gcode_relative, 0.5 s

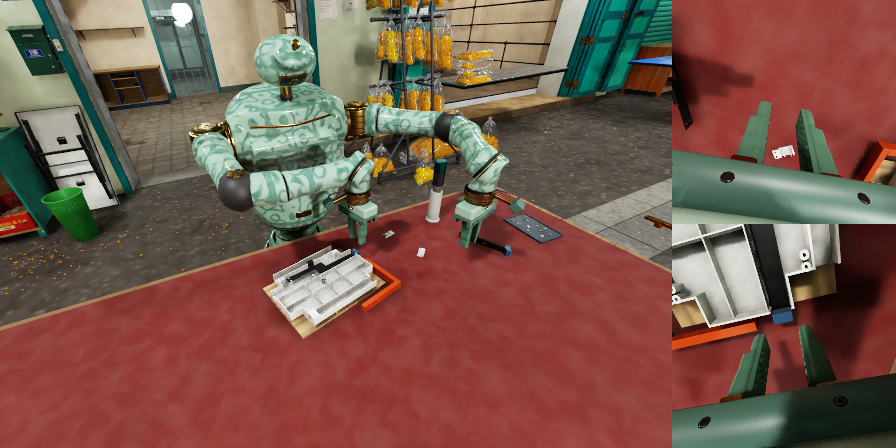R 442 73 79, 0 -2 -100, -97 -24 0, 29. L 622 309 103, 1 0 -100, 23 -97 0, 25. Base. Camera 1075 -250 598, -77 32 -55, 41 91 -5

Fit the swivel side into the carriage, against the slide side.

T2 G91 G1 X-7.8 Y25.3 Z-3.4 A0.0 B0.1 C1.7 S25.4
